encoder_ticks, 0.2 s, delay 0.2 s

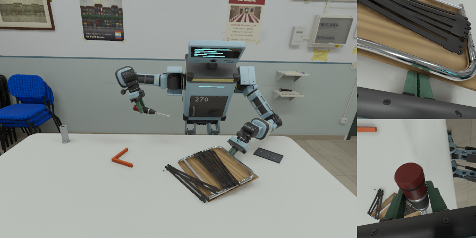R joints 112 98 -68 118 -65 93 124, 351 -435 233, 3 33 -94, -98 18 3, 37. L joints 65 33 -51 105 -123 55 -11, 535 51 21, 35 -65 -67, -87 -49 1, 2. Torso joints 374. Base. Camera 1504 -263 654, -92 3 -38, 3 100 2
3324,3158,1273,3391,1309,3109,3462,37,2789,2419,1469,3241,647,2675,1928,2,374,0,0,2048

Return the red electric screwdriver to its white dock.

3298,3144,1335,3271,1158,3273,3359,0,2790,2419,1469,3242,649,2676,1929,0,375,0,0,2048
